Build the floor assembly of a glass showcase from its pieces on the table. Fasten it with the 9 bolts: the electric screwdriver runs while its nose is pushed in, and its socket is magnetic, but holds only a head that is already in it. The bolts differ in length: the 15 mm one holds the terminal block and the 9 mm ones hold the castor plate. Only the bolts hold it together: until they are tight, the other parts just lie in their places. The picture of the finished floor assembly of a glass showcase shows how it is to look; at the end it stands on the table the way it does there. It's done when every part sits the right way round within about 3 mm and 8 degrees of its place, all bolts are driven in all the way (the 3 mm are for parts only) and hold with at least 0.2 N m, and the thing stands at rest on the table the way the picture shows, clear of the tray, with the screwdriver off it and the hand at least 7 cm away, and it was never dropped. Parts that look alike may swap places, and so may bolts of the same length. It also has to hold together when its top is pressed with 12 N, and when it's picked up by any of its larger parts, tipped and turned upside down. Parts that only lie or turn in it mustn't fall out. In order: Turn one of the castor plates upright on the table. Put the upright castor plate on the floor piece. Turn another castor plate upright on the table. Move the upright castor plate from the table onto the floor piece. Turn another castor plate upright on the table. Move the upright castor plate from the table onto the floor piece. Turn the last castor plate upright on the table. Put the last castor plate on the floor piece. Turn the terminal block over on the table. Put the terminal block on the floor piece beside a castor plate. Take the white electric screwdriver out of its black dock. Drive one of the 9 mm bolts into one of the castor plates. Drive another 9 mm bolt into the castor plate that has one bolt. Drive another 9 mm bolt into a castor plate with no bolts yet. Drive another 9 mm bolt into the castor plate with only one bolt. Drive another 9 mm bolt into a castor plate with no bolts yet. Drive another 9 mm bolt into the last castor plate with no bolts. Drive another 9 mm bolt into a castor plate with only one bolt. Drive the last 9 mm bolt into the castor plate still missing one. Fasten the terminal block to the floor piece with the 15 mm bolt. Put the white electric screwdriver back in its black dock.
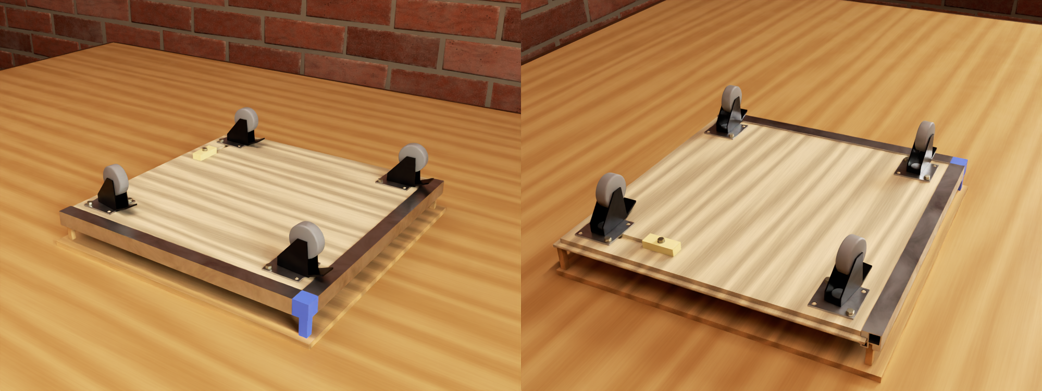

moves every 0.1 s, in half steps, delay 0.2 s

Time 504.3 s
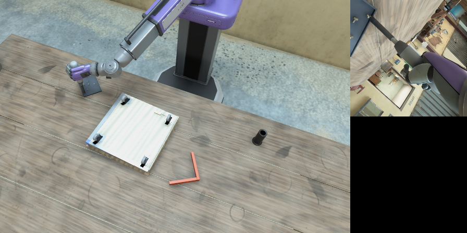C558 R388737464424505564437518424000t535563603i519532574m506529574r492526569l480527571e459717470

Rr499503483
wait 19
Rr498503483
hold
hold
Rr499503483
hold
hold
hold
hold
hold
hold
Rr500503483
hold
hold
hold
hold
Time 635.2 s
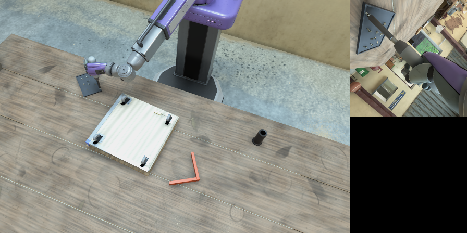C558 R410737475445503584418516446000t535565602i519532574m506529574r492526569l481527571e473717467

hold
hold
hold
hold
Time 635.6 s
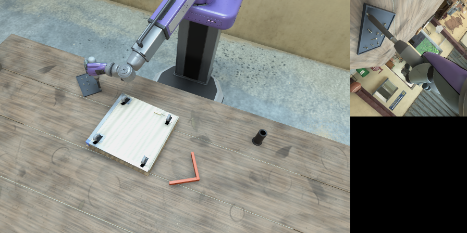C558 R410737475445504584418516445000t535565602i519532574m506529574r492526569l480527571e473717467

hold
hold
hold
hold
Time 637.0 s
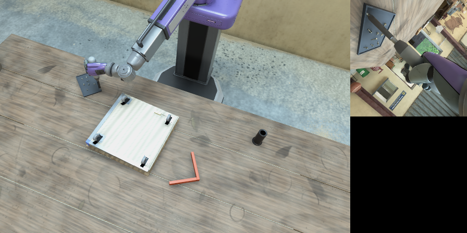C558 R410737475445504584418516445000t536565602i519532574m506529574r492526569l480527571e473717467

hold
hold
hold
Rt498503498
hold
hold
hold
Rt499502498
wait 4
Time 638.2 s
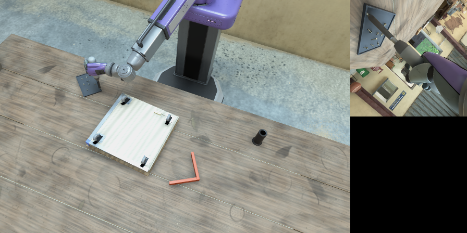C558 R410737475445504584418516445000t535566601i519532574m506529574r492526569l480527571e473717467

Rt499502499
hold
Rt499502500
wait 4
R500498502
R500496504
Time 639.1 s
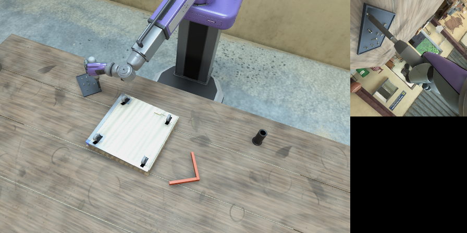C558 R410737475445504584418516445000t535565602i519532574m506529574r492526569l480527571e473717467

R500494504
R500490502t498502498
R500488500500500500500
R502488500r500503484
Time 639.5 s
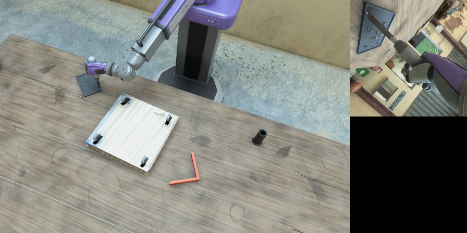C558 R409736475445503584418516446000t535565602i519532574m506529574r492526569l480527571e473717467

hold
hold
Rt499502499
hold
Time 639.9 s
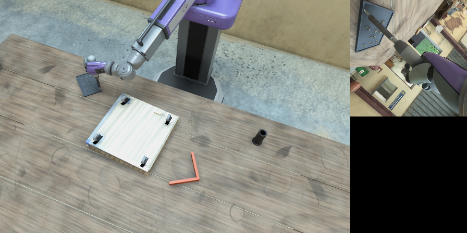C558 R410735475445503584418517446000t535565601i519532574m506529574r492526569l481527571e473716467

Rr499503484
hold
hold
hold
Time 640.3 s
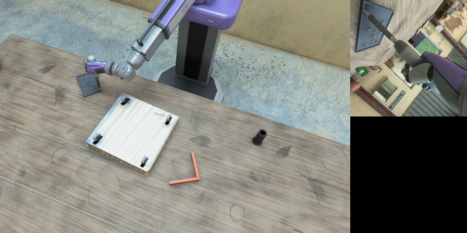C558 R410735475445503584418517446000t535565601i519532574m506529574r492526569l481527571e473716467

hold
hold
hold
hold
hold
hold
Rt499502500
hold
hold
hold
Rt499502498
hold
hold
hold
hold
hold
hold
Rr499503484
hold
hold
Rt500502499
hold
hold
Rt499502499
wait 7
R502500500
R502504498
R500506498
R500504500
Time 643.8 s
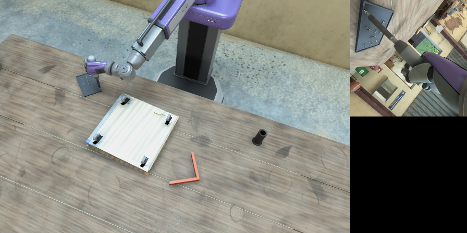C558 R410735475445503584418517446000t536565602i519532574m506529574r492526569l481527571e473716467

R500502502
Rt498502499
R500500502
hold
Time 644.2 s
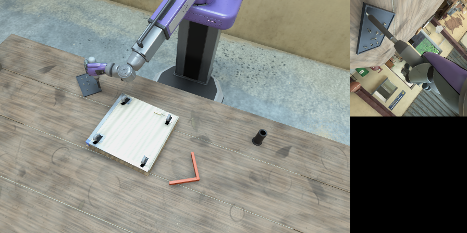C558 R410737475445503584418516446000t536565602i519532574m506529574r492526569l481527571e473717467

hold
hold
hold
hold
hold
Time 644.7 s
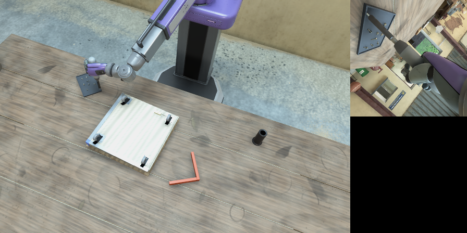C558 R410737475445503584418517446000t535565602i519532574m506529574r492526569l481527571e473717467

hold
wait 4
Rl503500479
hold
hold
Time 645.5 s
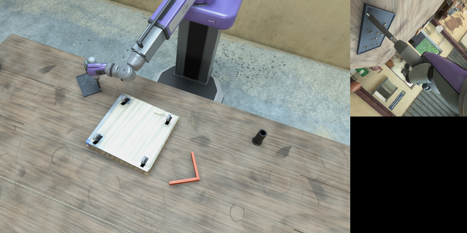C558 R410737475445503584418517446000t535565602i519532574m506529574r492526569l481527571e473717467

hold
Rt499502499l502499479
hold
hold
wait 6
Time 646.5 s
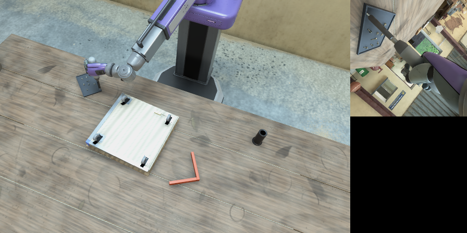C558 R410737475445503584418517446000t535565602i519532574m506529574r492526569l480527571e473717467

hold
hold
hold
Rt499503499
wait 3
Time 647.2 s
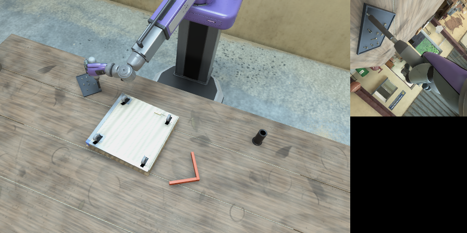C558 R410737475445503584418517446000t535565602i519532574m506529574r492526569l480527571e473717467

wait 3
Rt499502498
hold
R500498500498496498500
R498500498498490498500l502499479
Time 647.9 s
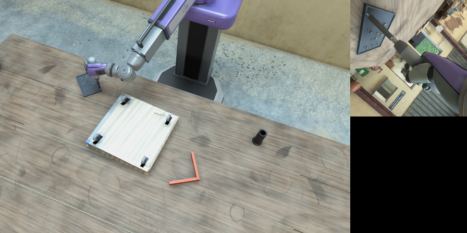C558 R410737475445503584418517446000t535565602i519532574m506529574r492526569l480527571e473717467

R496500498500484500500
R494500498500480500500
R494498498498476500500
R494498496498476500500
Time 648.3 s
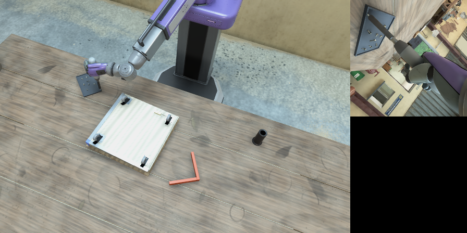C558 R408737474437503577424517437000t535566601i519532574m506529574r492526569l480527571e475718471

R494498496498476498500
R494498496498476498500
R496498496498476500500
R495500494498476500500t499502500
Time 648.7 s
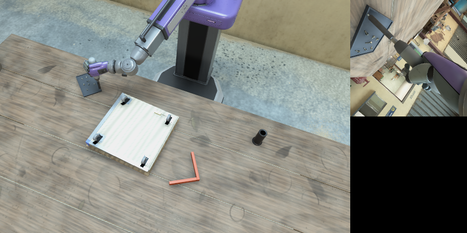C558 R407737472424503565436517425000t535566601i519532574m506529574r492526569l480527571e476717478

R495498494500478500500
R494500496500480498500
R496500498500486498500
Rt499502498
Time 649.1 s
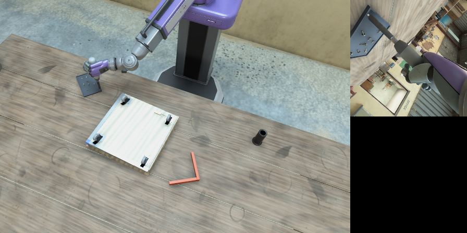C558 R405737470415503552449517416000t535565602i519532574m506529574r492526569l480527571e476717484

hold
hold
hold
hold
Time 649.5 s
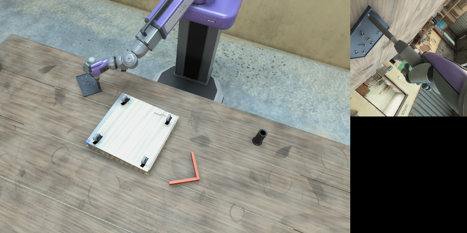C558 R405738469413503550451517414000t535565601i519532574m506529574r492526569l480527571e476717485

R500496502t499502499
R500490502l503500479
R502486502500504500500r500503484
R503490506498518500500
R505492510498528500500
R507494511500530500500
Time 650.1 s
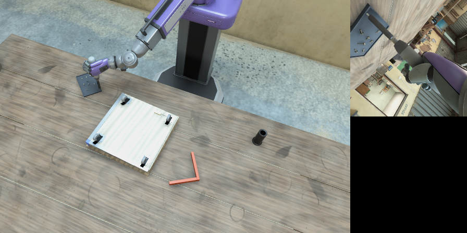C558 R405736470415503552449517416000t535565601i519532574m506529574r492526569l481527571e476716483

R507494511500532500500l502499479
R507496511500534500500
R507496511498534498500
R509496509498532498500
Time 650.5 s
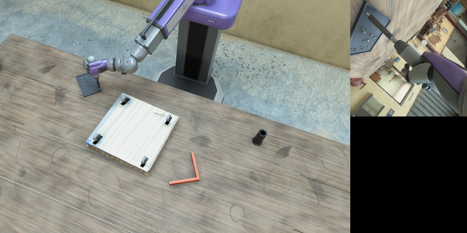C558 R407735473429503570431516429000t535565601i519532574m506529574r492526569l481527571e475716474

R510496505500526500500r499503484
R506496502500516500500
hold
hold
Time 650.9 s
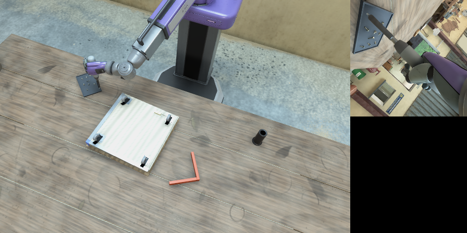C558 R409735474444503583419517444000t535565601i519532574m506529574r492526569l481527571e473716467

hold
hold
hold
hold
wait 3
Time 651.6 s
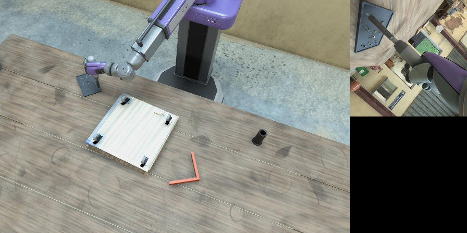C558 R409735475445503584418517446000t535565601i519532574m506529574r492526569l481527571e473716467

hold
hold
hold
hold
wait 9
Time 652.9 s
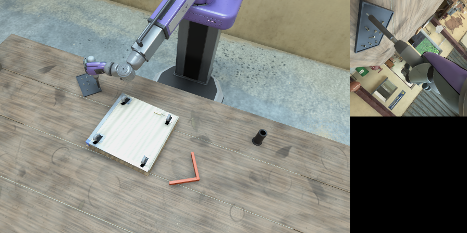C558 R409735475445503584418517446000t535565601i519532574m506529574r492526569l481527571e473716467

hold
hold
Rt499502500
hold
hold
Rr499502484
Rt498502498
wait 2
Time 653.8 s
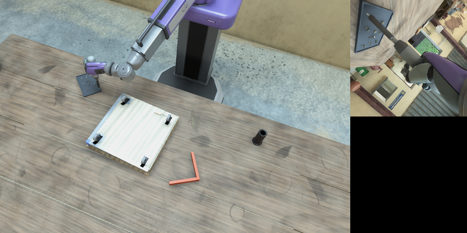C558 R409735475445503584418517446000t535565602i519532574m506529574r492526569l481527571e473716467

Rt499502498
hold
Rt499502499
hold
Rr499503484
R500494502
R502486502
R508470499498498500500
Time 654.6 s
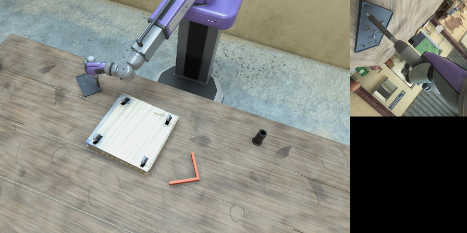C558 R409735475445503584418517446000t535565601i519532574m506529574r491526569l481527571e473716467

R519454494496494500500
R534442483494490501500
R551438470494486501500
R560442461496482502500
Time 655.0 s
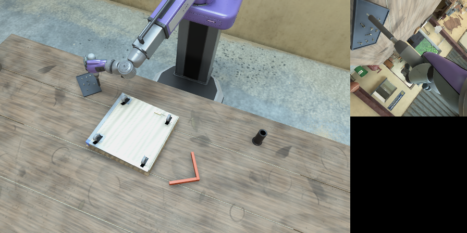C558 R412728473443504582419516443000t535565601i519532574m506529574r491526569l481527571e478708468

R562450457496482502500l502499480
R562458453496480502500
R564466451498480502500
R567474447500480500500t499503499
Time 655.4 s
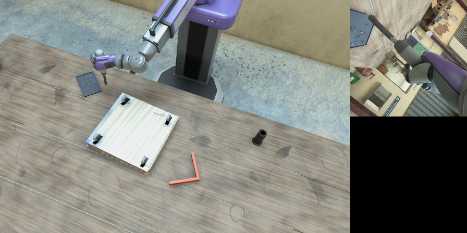C558 R424717464433505574427513433000t535565601i519532574m506529574r491526569l480527571e491699467

R569480440500478498500
R565494439502478498500
R557506441504478498500r500503484
R544512452504482496500
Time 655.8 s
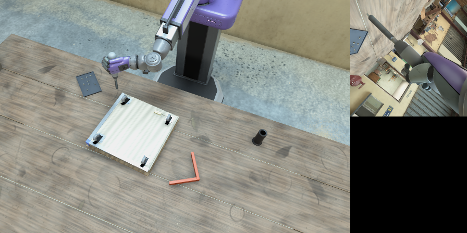C558 R438712451422505562439513422000t535565602i519532574m506529574r491526569l480527571e505696464

R533512467504488496500
R518506481502494498500
hold
R500498500
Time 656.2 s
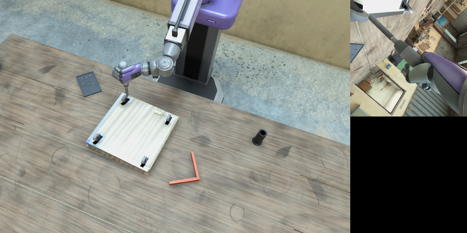C558 R447714441415504553448516416000t535565602i519532574m506529574r492526569l480527571e511698461

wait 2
Rl503500479
Rr499503484
hold
R500498502
Rl502499479
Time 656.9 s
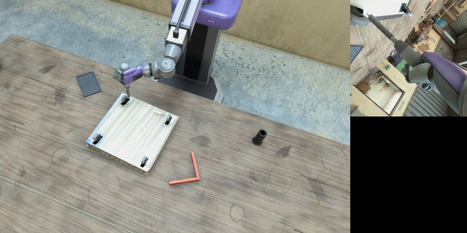C558 R447714441415503553449516416000t535565602i519532574m506529574r492526569l481527571e511698461

Rt499502498
hold
Rl502499480
Rt499502499
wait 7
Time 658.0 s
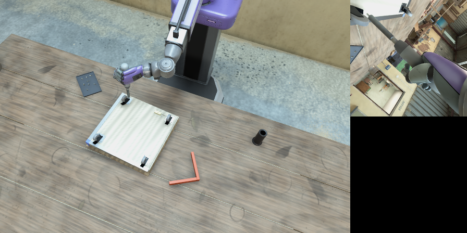C558 R447715441415503553449516416000t535565601i519532574m506529574r492526569l480527571e511698461

hold
Rt499502500
hold
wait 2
Rt499502498l503500479
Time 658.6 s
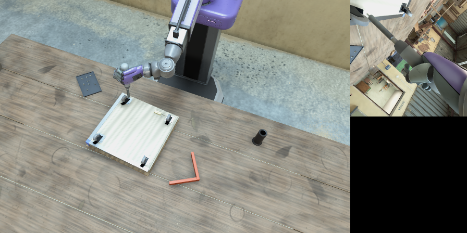C558 R447715441415503553449516416000t535565603i519532574m506529574r492526569l480527571e511698461

hold
hold
Rt499502499
hold
Rl502499480
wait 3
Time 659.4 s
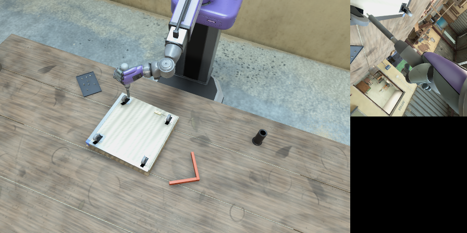C558 R447715441415503553449516416000t535565602i519532574m506529574r492526569l480527571e511698461

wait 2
R500498502
R500504502
R502512502t499503498
R500522504
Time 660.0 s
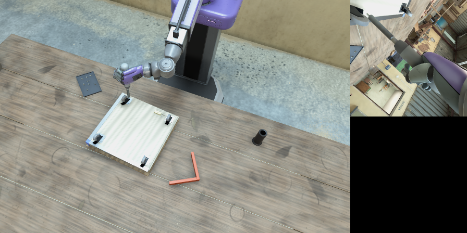C558 R447715441415504553449516416000t535565602i519532574m506529574r492526569l480527571e511698461

R496530504
R494534503500500498500
R494534501
R496526504
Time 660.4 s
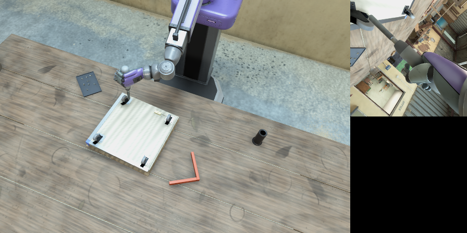C558 R447720441415503553449516416000t535566601i519532574m506529574r492526569l480527571e511704461

R498518504t499502499
hold
hold
R500498502
